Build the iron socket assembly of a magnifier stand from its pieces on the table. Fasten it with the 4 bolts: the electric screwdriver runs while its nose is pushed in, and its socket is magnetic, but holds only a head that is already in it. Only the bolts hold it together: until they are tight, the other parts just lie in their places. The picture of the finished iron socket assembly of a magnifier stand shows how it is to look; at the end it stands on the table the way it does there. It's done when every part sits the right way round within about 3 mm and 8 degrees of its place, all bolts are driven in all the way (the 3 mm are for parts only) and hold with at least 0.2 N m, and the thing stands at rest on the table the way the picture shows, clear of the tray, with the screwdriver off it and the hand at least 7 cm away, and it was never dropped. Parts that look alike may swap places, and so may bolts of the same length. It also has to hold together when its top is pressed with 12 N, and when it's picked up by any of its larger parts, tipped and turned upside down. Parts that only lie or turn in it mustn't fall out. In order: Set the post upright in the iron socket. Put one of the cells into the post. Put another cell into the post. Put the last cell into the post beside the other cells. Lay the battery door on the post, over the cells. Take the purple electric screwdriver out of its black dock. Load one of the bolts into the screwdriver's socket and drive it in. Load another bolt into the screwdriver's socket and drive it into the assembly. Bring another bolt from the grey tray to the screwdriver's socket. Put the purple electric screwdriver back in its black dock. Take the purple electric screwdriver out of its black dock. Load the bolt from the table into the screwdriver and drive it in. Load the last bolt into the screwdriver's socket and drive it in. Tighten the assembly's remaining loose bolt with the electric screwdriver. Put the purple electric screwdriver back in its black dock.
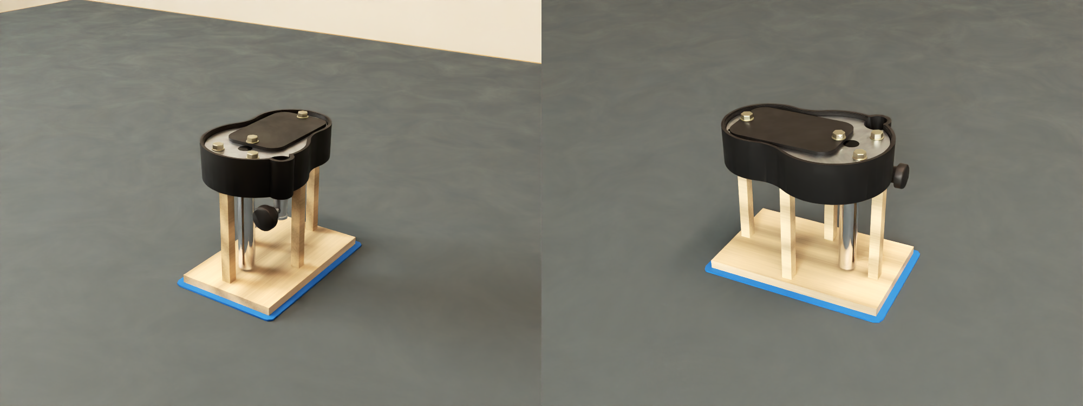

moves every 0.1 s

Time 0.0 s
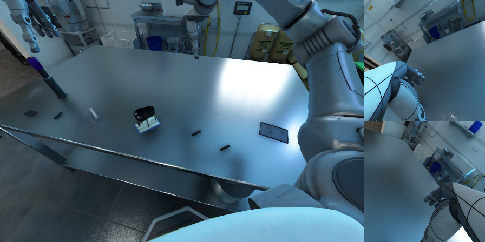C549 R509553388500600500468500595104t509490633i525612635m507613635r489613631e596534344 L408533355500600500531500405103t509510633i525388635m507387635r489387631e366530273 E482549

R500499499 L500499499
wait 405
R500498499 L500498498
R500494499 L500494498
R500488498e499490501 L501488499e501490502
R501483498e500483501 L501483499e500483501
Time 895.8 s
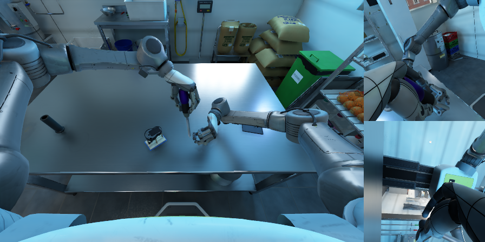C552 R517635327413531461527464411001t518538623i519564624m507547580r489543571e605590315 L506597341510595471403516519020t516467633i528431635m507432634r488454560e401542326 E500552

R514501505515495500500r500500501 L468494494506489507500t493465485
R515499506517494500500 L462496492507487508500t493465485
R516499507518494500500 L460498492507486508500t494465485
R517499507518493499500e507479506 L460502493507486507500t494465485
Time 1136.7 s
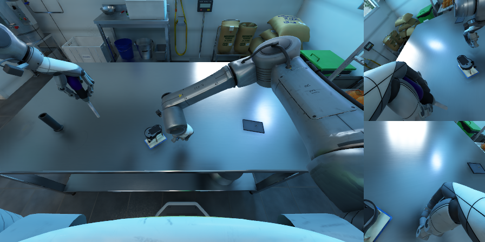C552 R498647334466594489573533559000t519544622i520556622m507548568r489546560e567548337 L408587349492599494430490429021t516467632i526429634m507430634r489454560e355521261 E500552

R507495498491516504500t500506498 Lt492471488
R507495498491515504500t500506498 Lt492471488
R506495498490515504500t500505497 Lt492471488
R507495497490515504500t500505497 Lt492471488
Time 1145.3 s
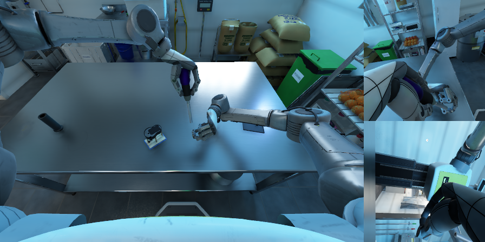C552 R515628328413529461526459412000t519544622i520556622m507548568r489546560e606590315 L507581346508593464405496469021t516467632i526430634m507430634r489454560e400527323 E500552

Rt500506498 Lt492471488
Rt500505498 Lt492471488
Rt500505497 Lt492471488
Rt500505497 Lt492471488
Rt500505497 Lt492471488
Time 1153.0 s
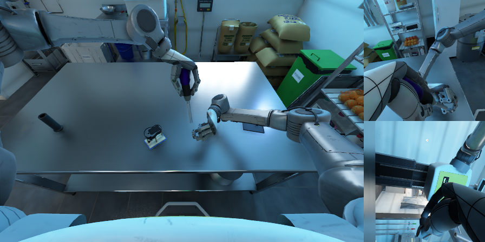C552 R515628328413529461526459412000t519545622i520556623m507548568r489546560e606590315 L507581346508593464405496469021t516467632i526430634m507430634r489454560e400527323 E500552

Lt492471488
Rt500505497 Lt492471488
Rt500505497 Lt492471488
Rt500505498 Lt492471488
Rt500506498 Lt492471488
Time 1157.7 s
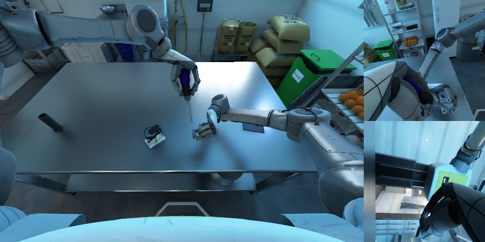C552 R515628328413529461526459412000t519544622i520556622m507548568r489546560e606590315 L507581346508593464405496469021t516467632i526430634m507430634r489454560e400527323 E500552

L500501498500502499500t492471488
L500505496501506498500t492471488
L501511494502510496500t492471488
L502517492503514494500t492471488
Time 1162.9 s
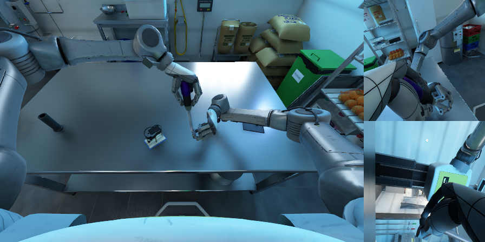C552 R515628328413529461526459412000t519544622i520556622m507548568r489546560e606590315 L508590342508594467400507494021t516467632i526430634m507430634r489454560e401540326 E500552

L501502497500501499500t492471488
L501505496500502499500t492471488
L501506496501502499500t492471488
L501506496501502499500t492471488
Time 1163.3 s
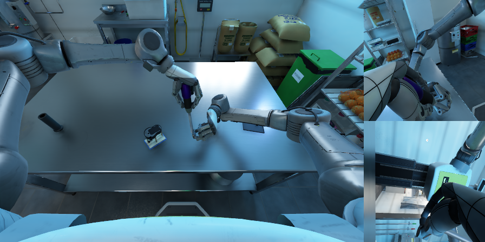C552 R515628328413529461526459412000t519544622i520556622m507548568r489546560e606590315 L509593341509594467400508497021t516467632i526430634m507430634r489454560e401542326 E500552

L501505496t492471488
L501504496t492471488
L501503497500501500500t492471488
Rt502506497 L500502498t492471488
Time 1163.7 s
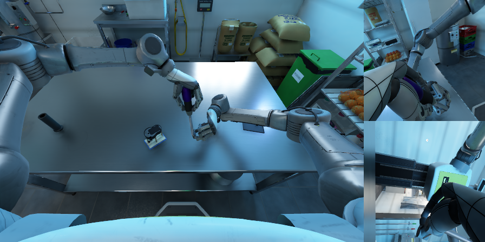C552 R515628328413529461526459412000t519544622i520556622m507548568r489546560e606590315 L509595340509594467400509499021t516467632i526430634m507430634r489454560e401544326 E500552

Rt502506497 L500500498t492471488
Rt502506497 L500499498t492471488
Rt502506497 L500499498t492471488
Rt502506497 L500500499501503498500t492471488
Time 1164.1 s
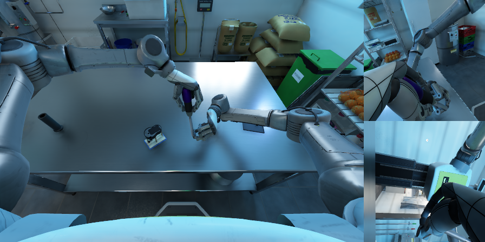C552 R515628328413529461526459412000t519544622i520556622m507548568r489546560e606590315 L509596340508594467400509499021t516467632i526430634m507430634r489454560e401544326 E500552

Rt502506497 L500499500501506497500t492471488
R500499499t502506497 L499499499501507497500t492471488
Rt502506497 L499499498501505498500t492471488
Rt502506497 L500498498500497501500t492471488
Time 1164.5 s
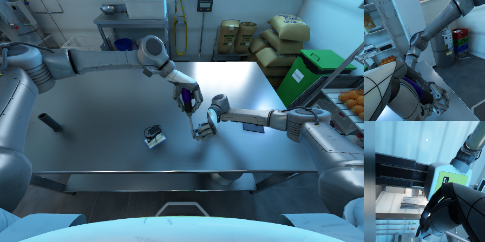C552 R515628328413529461526459412000t519544622i520556622m507548568r489546560e606590315 L509596340509594467401513508021t516467632i526430634m507430634r489454560e402547326 E500552

Rt502506497 L501498499498490504500t492471488
Rt502506497 L500498498498487506500t492471488
Rt502506497 L498499498498486506500t492471488
Rt502506497 L499498499498486505500t492471488
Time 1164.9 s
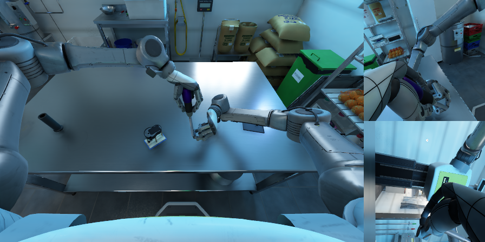C552 R515628328413529461526459412000t519544622i520556622m507548568r489546560e606590315 L509596340508594466401505490021t516467632i526430634m507430634r489454560e401541326 E500552

Rt502506497 L500499499498489504500t492471488
Rt502506497 L500499499500499501500t492471488
Rt502506497 L499498499502509497500t492471488
Rt502506497 L499498499503513495500t492471488
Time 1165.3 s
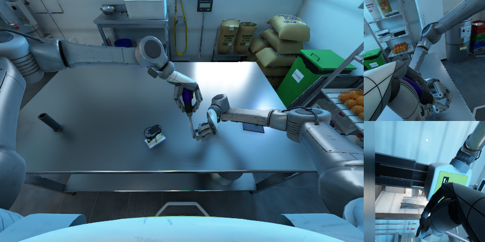C552 R515628328413529461526459412000t519544622i520556622m507548568r489546560e606590315 L509596340508594466401504487021t516467632i526430634m507430634r489454560e400540326 E500552

Rt502506497 L499498498503514494500t492471488
Rt502506497 L500498498502514495500t492471488
Rt502506497 L500499499502514495500t492471488
Rt502506497 L500499499502514495500t492471488
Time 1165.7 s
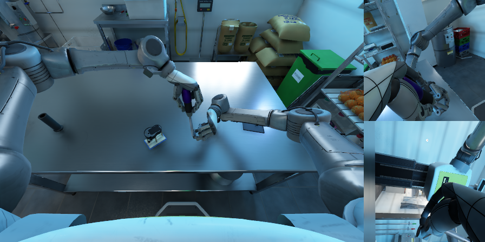C552 R515628328413529461526459412000t519544622i520556622m507548568r489546560e606590315 L509596340510594468401513508021t516467632i526430634m507430634r489454560e402547326 E500552

Rt502506497 L500498498502511496500t492471488
Rt502506497 L500498498500501500500t492471488
Rt502506497 L500499499498492504500t492471488
Rt502506497 L499499499498487506500t492471488
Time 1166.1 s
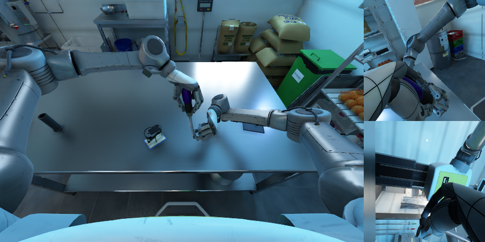C552 R515628327413529461526459412000t519544622i520556622m507548568r489546560e606590315 L510596340509594468402514511021t516467632i526430634m507430634r489454560e403548327 E500552

Rt502506497 L499499498498487505500t492471488
Rt502506497 L499499498498492503500t492471488
Rt502506497 L500499499t492471488
Rt502506497 Lt492471488
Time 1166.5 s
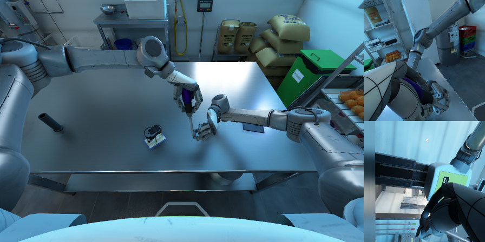C552 R515628328413529461526459412000t519544622i520556622m507548568r489546560e606590315 L509597340509594466400509498021t516467632i526430634m507430634r489454560e401545326 E500552

Rt502506497 Lt492471488
Rt502506497 Lt492471488
Rt502506497 Lt492471488
Rt502506497 Lt492471488
Rt502504498i500497499 Lt492471488
R500500499t502503499i500498500 Lt492471488
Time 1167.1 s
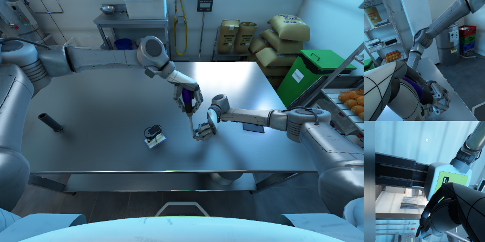C552 R515628328413529461526459412000t519544622i520556622m507548568r489546560e606590315 L510597340509594467400509498021t516467632i526430634m507430634r489454560e401545326 E500552

R500501499t502503499i500499500m500500501r500500501 Lt492471488
R500502498t502502499m500500502r500499502 Lt492471488i498516494
R501502498t502502499i500499499m500500503r500499503 Lt492471488
R501502498t501501499i500499499 Lt492471488
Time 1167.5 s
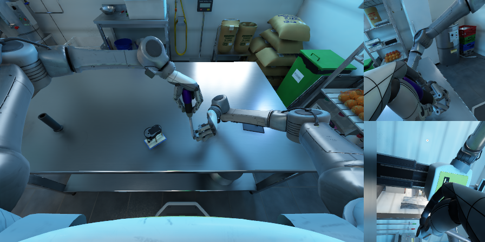C552 R515629327413529461526459412000t519545622i520557623m507548570r489545563e606591315 L510597340509594466400509498020t516467632i526430634m507430634r489454560e401545326 E500552

R500502498t501501499m500499503r500499502 Lt492471488
Rt501501500r500499502 Lt492471488
Ri500499500 Lt492471488
Rm500500502 Lt492471488
Rr500500501 Lt492471488
Ri500498500 Lt492471488
Lt492471488
Lt492471488
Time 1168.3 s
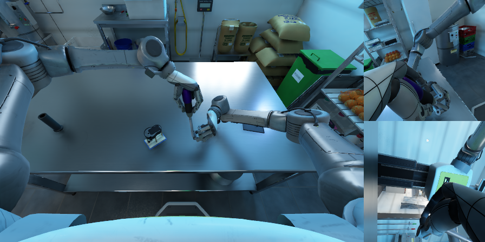C552 R515630327413529461526459412000t519545622i520556623m507547574r489544566e606591314 L510597340509594466400509498020t516467632i526430634m507430634r489454560e401545326 E500552

Rt500501500 Lt492471488
Lt492471488
Ri500498499 Lt492471488
Lt492471488
Lt492471488
Rr500500501 Lt492471488
Lt492471488
Lt492471488
Lt492471488
Rm500500501 Lt492471488
Lt492471488
Lt492471488
Lt492471488
Lt492471488
Lt492471488
Lt492471488
Lt492471488
Lt492471488
Lt492471488
Lt492471488
Lt492471488
Lt492471488
Lt492471488
Lt492471488
Lt492471488
Lt492471488
Lt492471488
Lt492471488
Lt492471488
Lt492471488
Lt492471488
Lt492471488
Lt492471488
Lt492471488
Lt492471488
Lt492471488
Lt492471488
Lt492471488
Lt492471488
Lt492471488
Lt492471488
Lt492471488
Lt492471488
Lt492471488
Lt492471488
Lt492471488i497517493
Lt492471488
Lt492471488
Lt492471488i497516494
Lt492471488
Lt492471488
Lt492471488
Lt492471488
Lt492471488
Lt492471488
Lt492471488
Lt492471488
Lt492471488
Lt492471488m500512494
Lt492471488
Lt492471488
Lt492471488
Lt492471488
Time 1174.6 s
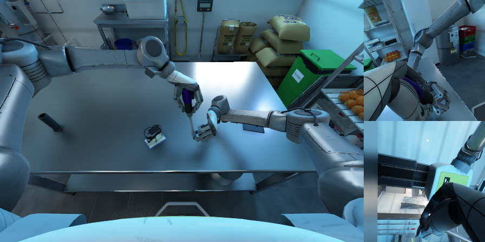C552 R515630327413529461526459412000t519545622i520556623m507547574r489544566e606591314 L510597340509594466400509498020t516467632i526430634m507430633r489454560e401545326 E500552

Lt492471488m499511495
Lt492471488
Lt492471488
Lt492471488m500512495
Lt492471488
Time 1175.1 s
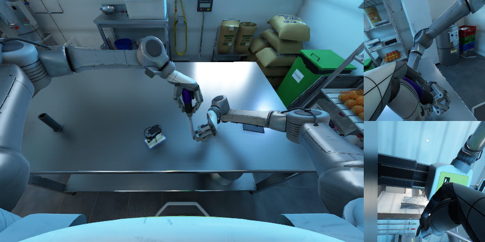C552 R515630327413529461526459412000t519545622i520556623m507547574r489544566e606591314 L510597340509594466400509498020t516467632i526430634m507430633r489454560e401545326 E500552

Lt492471488
Lt492471488
Lt492471488
Lt492471488
Lt492471488
Lt492471488
Lt492471488
Lt492471488
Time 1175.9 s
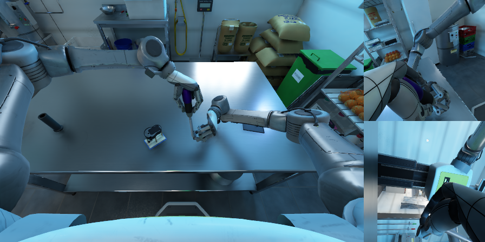C552 R515630327413529461526459412000t519545622i520556623m507547574r489544566e606591314 L510597340509594466400509498020t516467632i526430634m507430633r489454560e401545326 E500552

Lt492471488
R500500499t500499500i500501500m500500502r500500501 L499495500t492471488
R501501498t500498500i500502500r500499504 L498492501t492471488
R503504496499501498500t499494500i499506500m499500505r500499505 L494490502501499501500t492471488
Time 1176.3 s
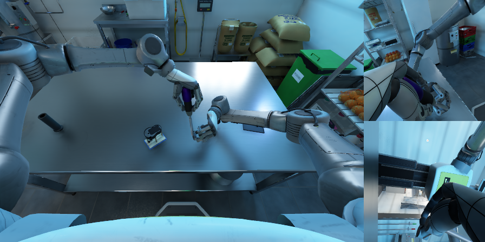C552 R516630327413529461526459412000t519544622i520558623m507547576r489544569e606591314 L509595340509594466400509498020t516467632i526430634m507430633r489454560e401544326 E500552

R507505494497502496500t499492500i499508500m499501504 L488489502503498502500t492471488
R512504491494503493500m500500502 L476491501505495504500t492471488
R516502490492504490500m500500501 L466494499507493506500t492471488
R519500489491505488500m500500501 L458496497508492507500t492471488
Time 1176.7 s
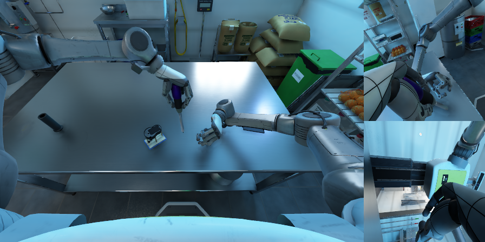C552 R521633324415536462515448416003t517537622i519565623m507547580r489543571e611590311 L497592341505597475400502490020t516467632i526430634m507430633r489454560e393537321 E500552

R522500488490506487500 L453500496509491508500t492471488
R523500488489507486500 L452502496511490508500t492471488
R523500489489507487500 L452505496511490507500t492471488
R523500491490508487500 L454508497510491507500t492471488
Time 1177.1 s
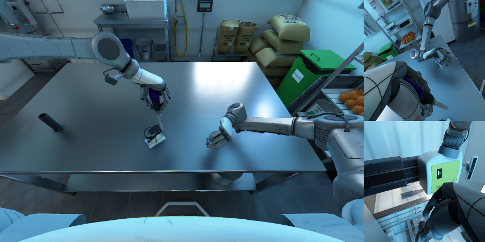C552 R532633320419547464495434425003t517537622i519565623m507547580r489543571e622586305 L476595341497600491403495475020t516467632i526430634m507430633r489454560e378527308 E500552

R523500492490508487500 L458511498509492506500t492471488
R523500492490508487500 L469513498507494504500t492471488
R523500493490509487500 L479512498504496503500t492471488
R523501495491510487500 L490510498502498502500t492471488
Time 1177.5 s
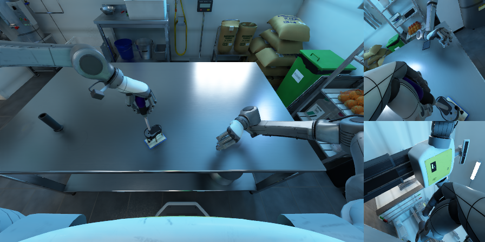C552 R542634317426558467471428437003t517537622i519565623m507547580r489543571e632580299 L464601341492600499406492466020t516467632i526430634m507430633r489454560e370525298 E500552

R524502496491510488500t500499500e517483487 L497506498t492471488
R523501497491510488500 Lt492471488
R522500498492510488500 Lt492471488
R522501500492511488500 L500499499t492471488
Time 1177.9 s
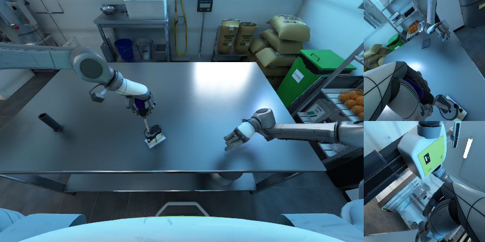C552 R552636317432567470449428453004t517536622i519565623m507547580r489543571e639572292 L463602341492600500406492466020t516467632i526430634m507430633r489454560e370526297 E500552

R522501501492512488500 Lt492471488
R522501502493512488500 Lt492471488
R522501503494512488500 Lt492471488
R522502506494513488500 L500498499t492471488
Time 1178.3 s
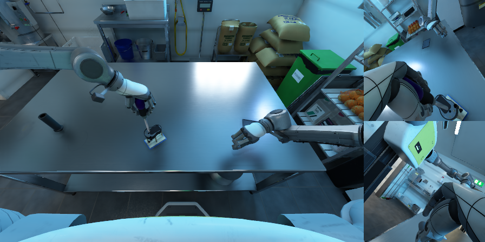C552 R562637318441576474429435472004t517536622i519565623m507547580r489543571e645565285 L463602341492600500406492466020t516467632i526430634m507430633r489454560e370526297 E500552

R521502508494513488500 Lt492471488
R522502509494513489500 Lt492471488
R522503511495513489500 Lt492471488
R522503512495514489500 Lt492471488
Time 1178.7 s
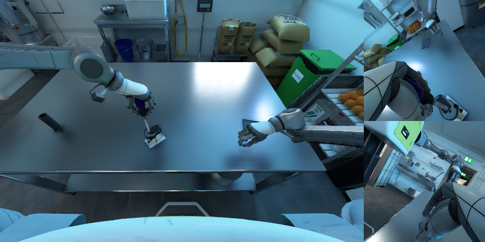C552 R572639324449583478416447493004t517536622i519565623m507547580r489543571e649559280 L463602341492600500406492466020t516467632i526430634m507430633r489454560e370526298 E500552

R521503513496515489500 Lt492471488
R520502514496515489500 Lt492471488
R520502516496515489500 Lt492471488
R521502518497515489500 Lt492471488
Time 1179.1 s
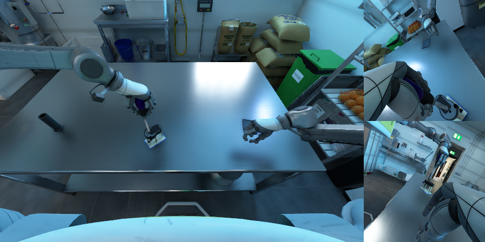C552 R582641331459589482409462516004t517536622i519565623m507547580r489543571e651554277 L463602341492600500406492466020t516467632i526430634m507430633r489454560e370526298 E500552

R522503520498515489500 Lt492471488
R521503521498515490500 Lt492471488
R522503522498516490500 Lt492471488
R522504524499516490500 Lt492471488
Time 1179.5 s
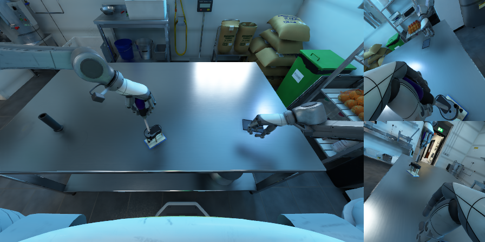C552 R592643341469594487411476539004t517536622i519565623m507547580r489543571e651550275 L463602341492600500406492466020t516467632i526430634m507430633r489454560e370526298 E500552

R521504525500516490500 Lt492471488
R520504525500516490500 Lt492471488
R521504525500516491500 Lt492471488
R520504525501516491500 Lt492471488
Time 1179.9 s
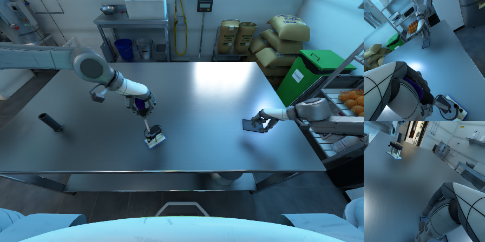C552 R602645352480598492420488559004t517536622i519565623m507547580r489543571e651549276 L463602341492600500406492466020t516467632i526430634m507430633r489454560e370526298 E500552

R520504526502517491500 Lt492471488
R521504527502517491500 Lt492471488
R520504526502516491500 Lt492471488
R516504521502513493500 Lt492471488
